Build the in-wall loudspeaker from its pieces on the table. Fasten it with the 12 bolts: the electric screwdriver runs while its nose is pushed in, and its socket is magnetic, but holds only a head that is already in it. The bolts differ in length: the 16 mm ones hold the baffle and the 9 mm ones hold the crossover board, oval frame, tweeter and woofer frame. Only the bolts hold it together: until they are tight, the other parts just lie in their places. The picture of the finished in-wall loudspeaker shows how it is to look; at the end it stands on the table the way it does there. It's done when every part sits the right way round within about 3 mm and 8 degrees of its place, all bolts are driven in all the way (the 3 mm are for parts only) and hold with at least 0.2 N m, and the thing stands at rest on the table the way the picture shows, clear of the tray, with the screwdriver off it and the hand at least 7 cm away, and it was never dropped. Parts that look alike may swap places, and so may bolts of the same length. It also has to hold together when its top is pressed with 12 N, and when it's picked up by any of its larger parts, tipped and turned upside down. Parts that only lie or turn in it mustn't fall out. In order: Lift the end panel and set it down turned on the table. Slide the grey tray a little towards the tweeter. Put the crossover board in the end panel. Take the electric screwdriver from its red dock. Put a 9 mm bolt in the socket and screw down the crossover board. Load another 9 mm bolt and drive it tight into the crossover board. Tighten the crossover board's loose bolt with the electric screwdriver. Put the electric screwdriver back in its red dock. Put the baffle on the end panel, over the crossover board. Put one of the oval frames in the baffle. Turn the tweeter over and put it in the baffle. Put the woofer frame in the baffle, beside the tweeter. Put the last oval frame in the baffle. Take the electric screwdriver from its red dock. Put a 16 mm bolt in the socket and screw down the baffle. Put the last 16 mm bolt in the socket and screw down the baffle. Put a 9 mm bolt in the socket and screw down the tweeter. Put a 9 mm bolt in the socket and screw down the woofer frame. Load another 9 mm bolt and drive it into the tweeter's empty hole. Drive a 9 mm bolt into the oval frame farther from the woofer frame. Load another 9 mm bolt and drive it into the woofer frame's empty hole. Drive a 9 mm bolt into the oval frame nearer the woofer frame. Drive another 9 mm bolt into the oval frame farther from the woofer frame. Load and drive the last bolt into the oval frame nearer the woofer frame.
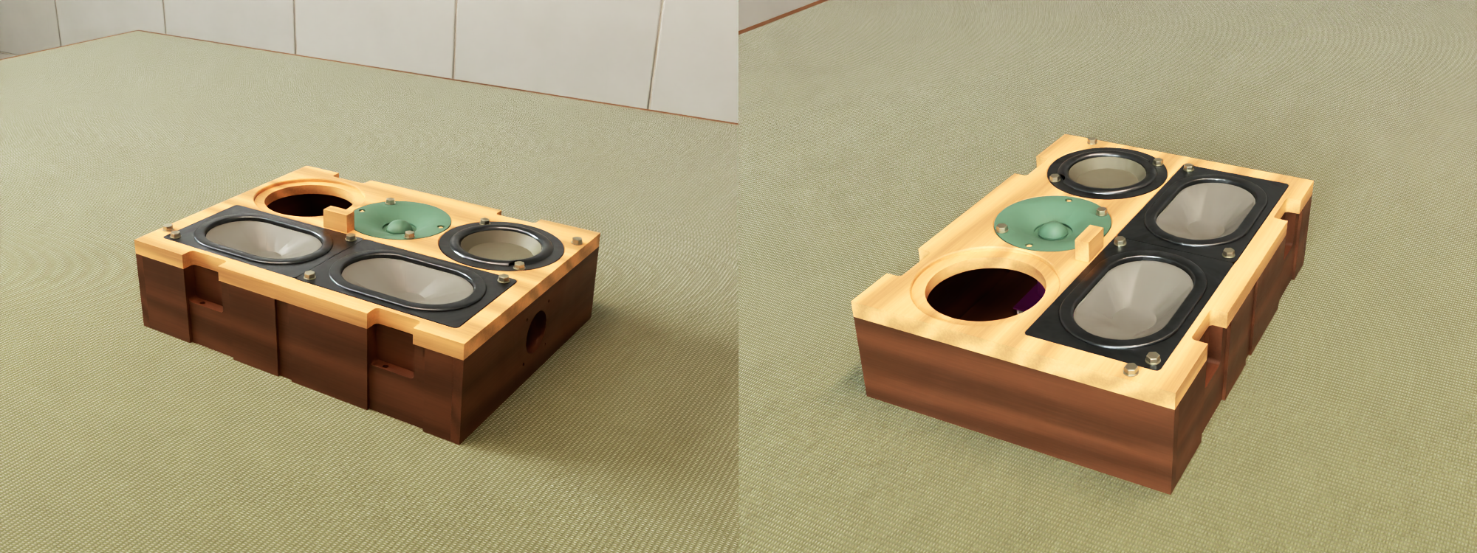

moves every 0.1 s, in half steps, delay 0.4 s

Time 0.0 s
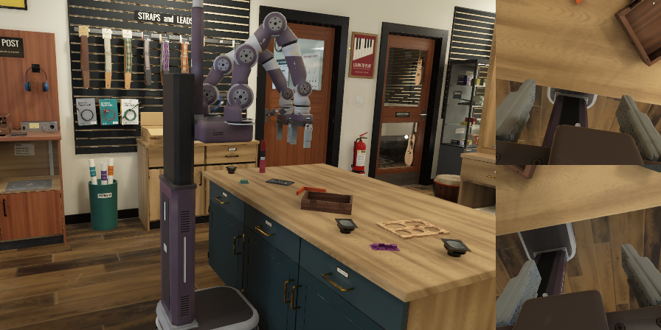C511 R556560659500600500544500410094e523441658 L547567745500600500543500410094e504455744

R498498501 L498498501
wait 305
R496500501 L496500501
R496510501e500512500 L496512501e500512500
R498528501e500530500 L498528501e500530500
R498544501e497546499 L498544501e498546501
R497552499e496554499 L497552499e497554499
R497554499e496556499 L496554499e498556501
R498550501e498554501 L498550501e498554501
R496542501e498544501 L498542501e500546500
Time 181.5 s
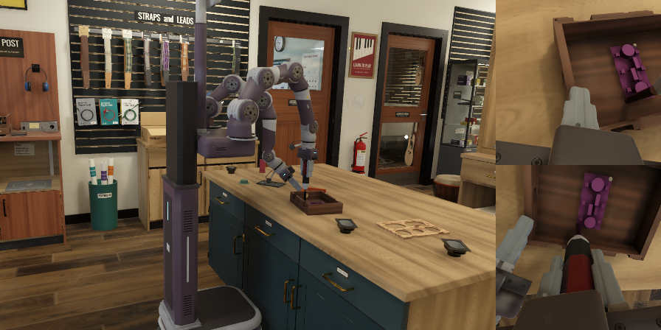C511 R572603710500600500556500417032e545484692 L569626731570571493490500401000e518517737

R498500501
R498504501
R498510501
R498510501
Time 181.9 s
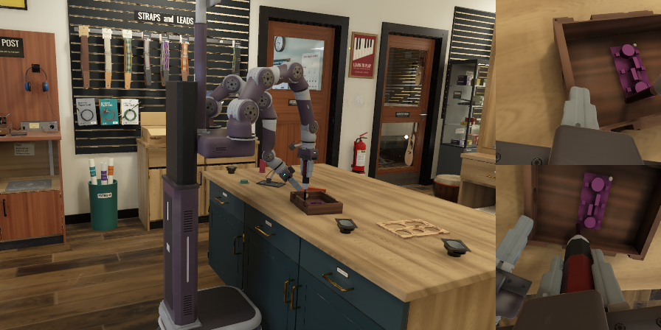C511 R572604710500600500556500417032e545484692 L569626731570571493490500401000e518517737

R498508501
hold
hold
R500504500
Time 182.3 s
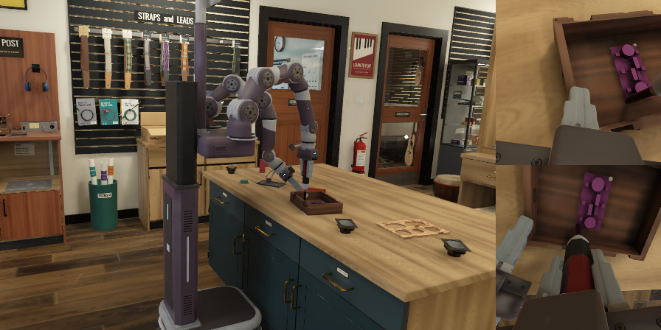C511 R572604710500600500556500417032e545485692 L569626731571571493490500401000e518517737

hold
hold
R497504499
hold
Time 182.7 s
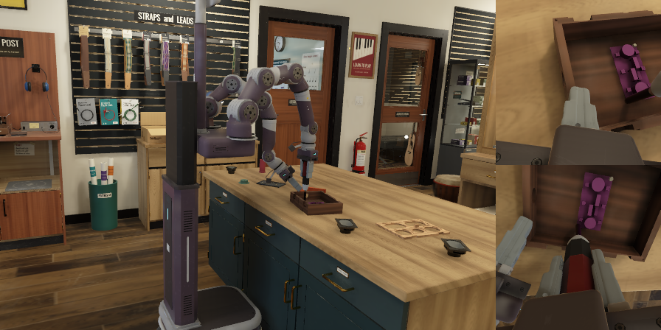C511 R572605710500600499556500417032e546486693 L569626731571570493490500401000e518517737

R498504501
hold
R498504501
hold
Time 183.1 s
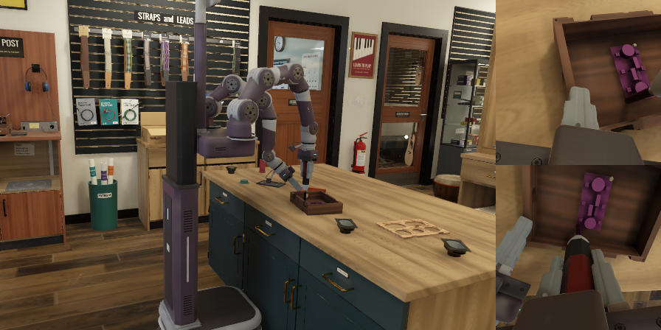C511 R572605710500600500556500417032e546486693 L569626731571571493490500401000e518517737

hold
hold
hold
hold
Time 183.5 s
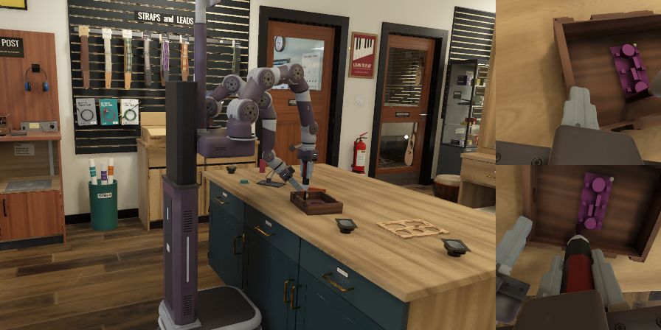C511 R572605710500600499557500418032e546486693 L569626731570571493490500401000e518517737

hold
hold
hold
hold
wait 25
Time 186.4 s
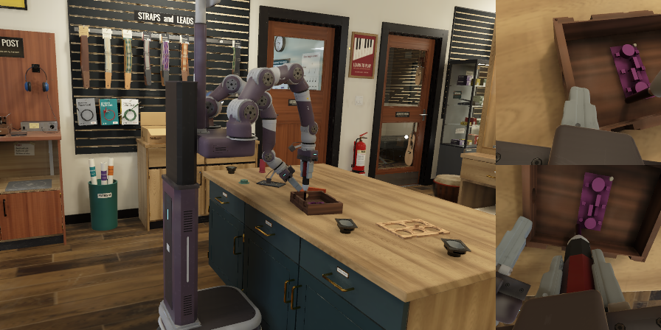C511 R572605710500600499556500417032e546486693 L569626731570571493490500401000e518517737

hold
hold
hold
hold
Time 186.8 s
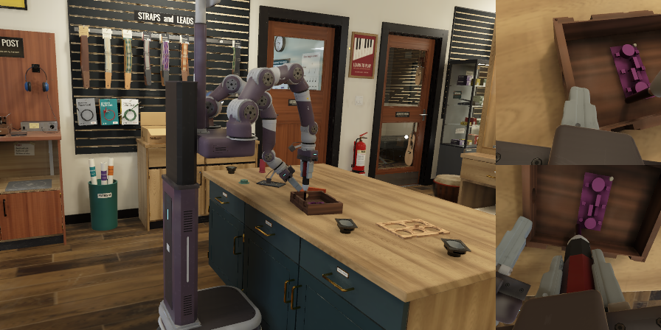C511 R572605710500600499556500417032e546486693 L569626731570571493490500401000e518517737

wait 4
R498496501
R497482499
R497468499
R497454499
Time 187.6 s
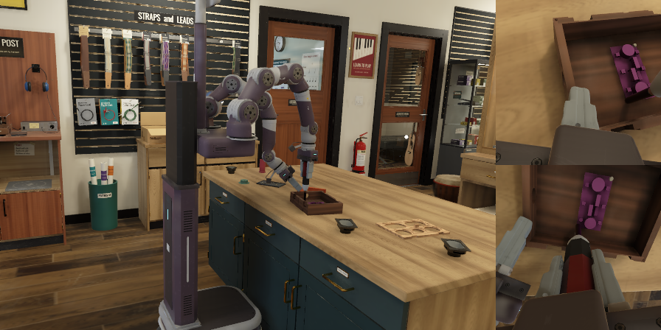C511 R572605710500600499556500417032e546486693 L569626731570571493490500401000e518517737

R496450501
R498452501
R499446496 L497492503
R501432489500504500500 L494476506501498504500
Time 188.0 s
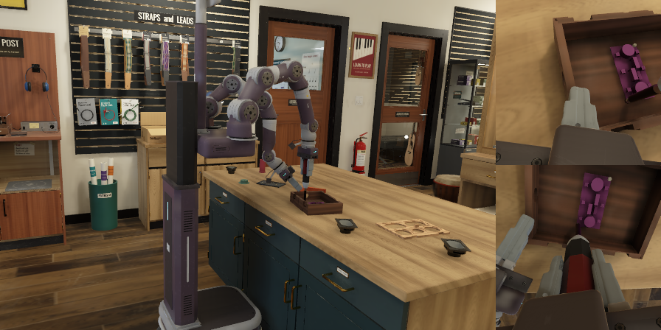C511 R572602710500600500556500417032e544483692 L569626731570571493490500401000e518516737

R505434466500512500500 L490468520502496512500
R512448435500520500500 L479476539503490527500
R516468412500528500500 L473484558500486538500
R521482400498532501500 L469486570501482546500
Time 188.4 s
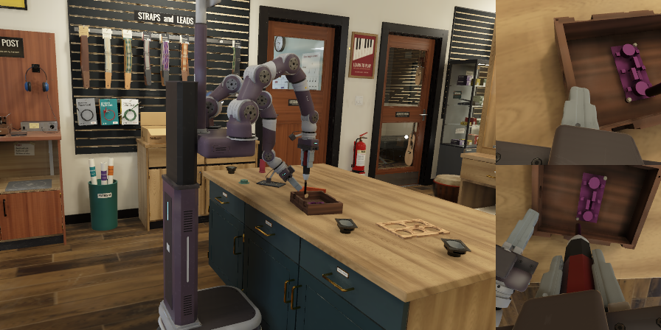C511 R572590710500600500556500417032e540476689 L569625731570571493490500401000e518516737

R521492395498534501500 L465486576500480551500
R523496393498536501500 L462484574497478552500
R521494394497536499500 L458482576496478550500
R519494394497536499500 L458480580495478548500
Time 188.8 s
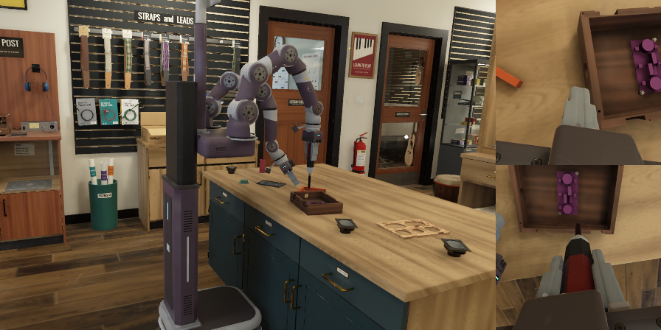C511 R575581696500600501542501409032e537468679 L565620741555584498497500400000e517506741

R519494394497536499500 L461480579493478541500
R519494394498536501500 L469482570494480532500
R519494396498534501500 L474486553497484522500
R519494401497532499500 L481490538498488513500
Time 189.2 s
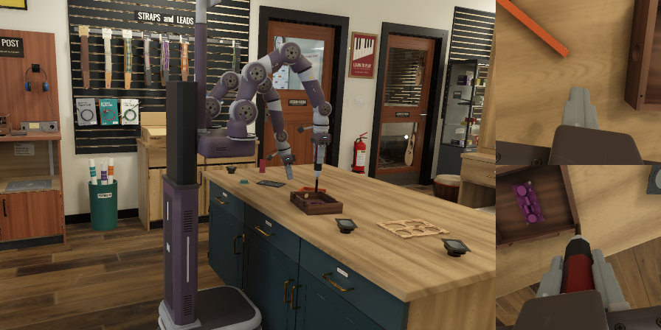C511 R580580674500600501518501402032e539467667 L558617756522597503512500401000e517498750

R518494409497528499500 L487494524
R514494423498522501500
R510494442498516501500 L497498503501500502500
R507494458497512499500
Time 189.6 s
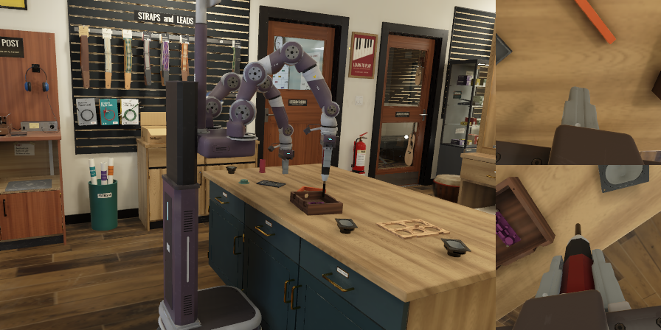C511 R584580652499600501493501400032e541468656 L552614769502600500525500403000e517496759

R504496475499508498500
R499496490
hold
hold
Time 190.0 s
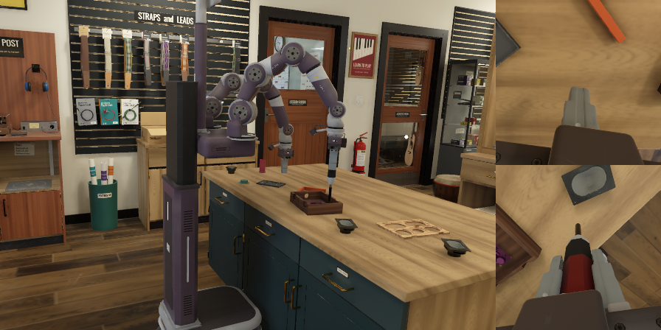C511 R587579637499600500478500402032e543469648 L551613771500600500527500404000e517496761

hold
B499502504
B494507516
B487515534
B480522551
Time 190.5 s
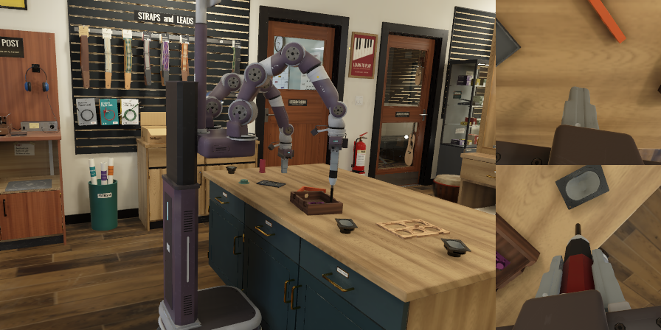C511 R588579635499600500476500403032e543470646 L551613771500600500527500404000e517496761

L489496506 B476526560
B475527562
B478525556
B483519544
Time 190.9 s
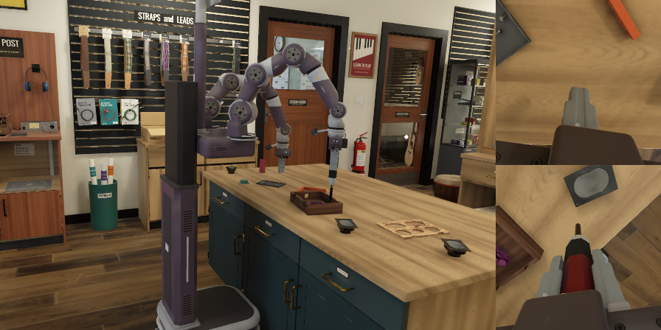C511 R588580642499600501481500402032e541469652 L545614776499600501531501405000e510496765

B490511526
B496506514
B500508519
B500515535
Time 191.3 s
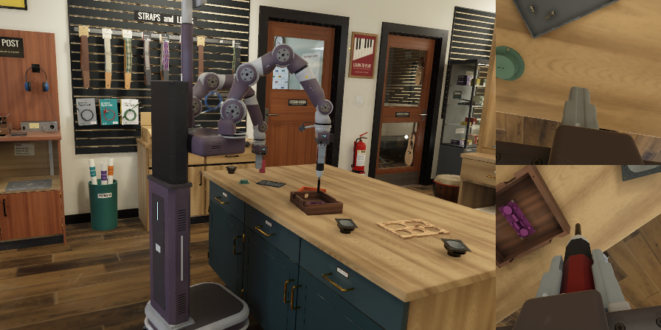C511 R579579670500600500498500400032e534470671 L514613795500600500547500412000e484496778

B499522551
B498527560
B499527562
B499524555
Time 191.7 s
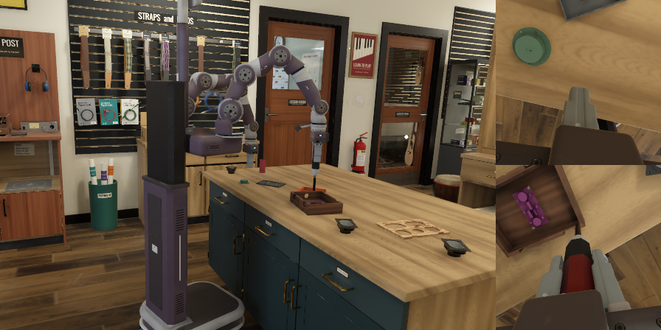C511 R577580680499600500504500400032e531470679 L504613800500600500553501415000e474496782

B499518542
B499510524
B501505513
B504507520
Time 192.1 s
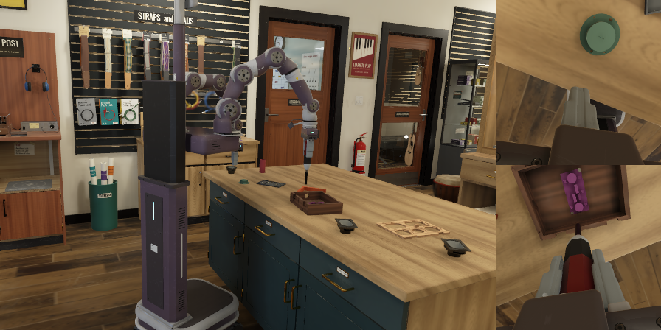C511 R572579707500600500518500402032e526469701 L483614816500600500564500423000e453496794

B508512537
B511518552
B513522560
B512522560
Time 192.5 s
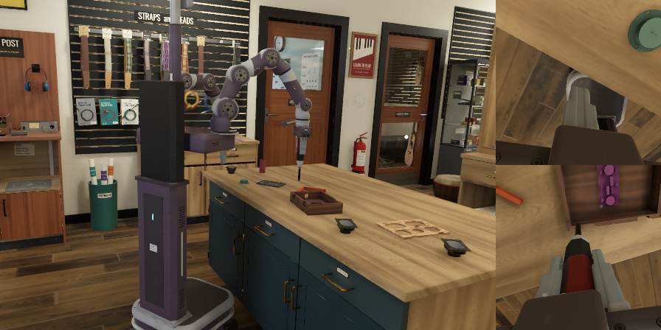C511 R566579725500600500529500404032e522470712 L466613824500600500572500431000e441496798

B511519554
B508514540
B504507522
B503503513
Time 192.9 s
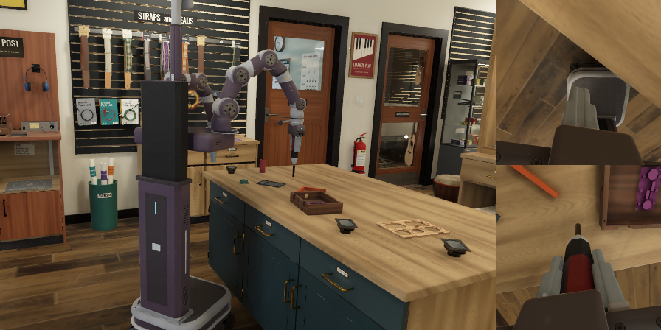C511 R560579751499600500541500409032e517469732 L447614835500600500581500441000e426496806

B508504522
B515507539
B521510554
B524512561
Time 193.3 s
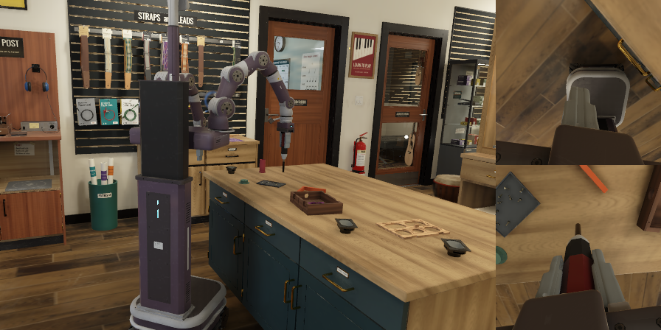C511 R550579772500600499552500414032e511469748 L429613843500600500587500451000e412496811

B523511561
B520510553
B514507538
B507503519
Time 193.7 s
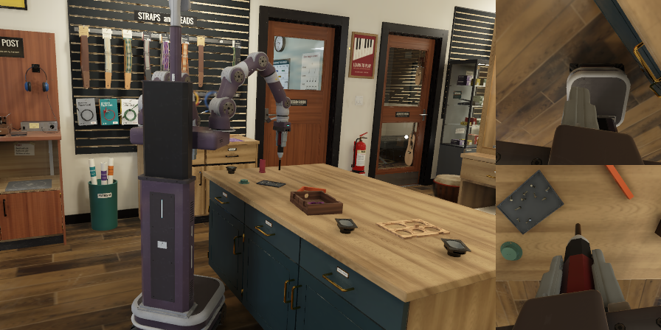C511 R545579791499600500560501420032e508470764 L416613848499600500592501460000e402496816

B505500513
B511499524
B520498542
B526498555
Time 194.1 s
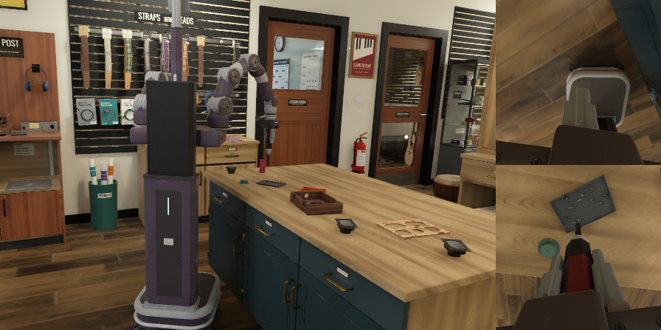C511 R531579819500600499572500430032e499469785 L395614857500600500597500474000e387496821

B529498562
B528498560
B524498551
B517499535
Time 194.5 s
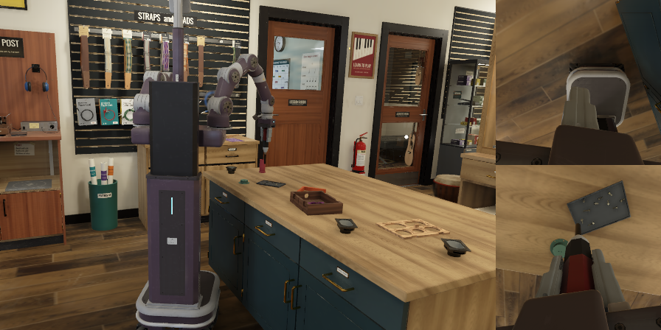C511 R528579826499600500575501434032e496470796 L390613857500600501598501480000e382496824

B508499518
B506496514
B512489526
B521482544
